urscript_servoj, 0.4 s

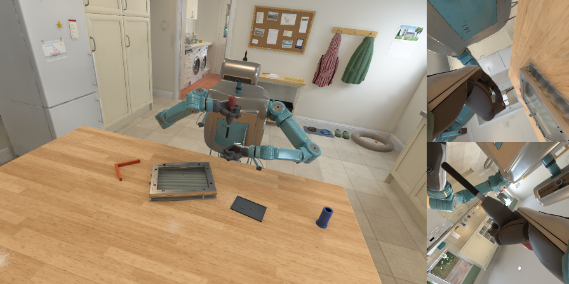R joints 90 22 -48 96 -44 53 48, 488 74 1156, 33 94 0, -94 33 4, 0, tips 35 63 103, 19 35 70, 5 35 69. L joints 65 47 -59 116 124 -43 -131, 470 13 898, 51 -78 -35, 81 57 -9, 0, tips 18 -39 106, 19 -52 108, 7 -44 70. Torso joints 170. Base. Camera 1406 153 1501, -86 -18 -48, -26 96 10
servoj([1.5628, 0.3915, -0.8362, 1.6717, -0.7596, 0.9276, 0.8314]) # right
rq_move(255) # right
set_thumb([0.035, 0.063, 0.103]) # right
set_index([0.019, 0.035, 0.070]) # right
set_middle([0.005, 0.035, 0.069]) # right
servoj([1.1354, 0.8249, -1.0282, 2.0165, 2.1675, -0.7441, -2.2945]) # left
rq_move(255) # left
set_thumb([0.018, -0.039, 0.106]) # left
set_index([0.019, -0.052, 0.108]) # left
set_middle([0.007, -0.044, 0.070]) # left
set_torso([0.170])
set_base([0.000, 0.000, 0.0000])

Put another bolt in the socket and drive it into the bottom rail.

servoj([1.5671, 0.3922, -0.8390, 1.6700, -0.7598, 0.9294, 0.8373]) # right
set_thumb([0.034, 0.065, 0.102]) # right
set_index([0.021, 0.046, 0.055]) # right
set_middle([0.006, 0.045, 0.059]) # right
servoj([1.0505, 0.8083, -0.9325, 2.0095, 2.2605, -0.7842, -2.5836]) # left
set_thumb([0.018, -0.040, 0.106]) # left
set_index([0.019, -0.051, 0.107]) # left
set_middle([0.007, -0.044, 0.069]) # left
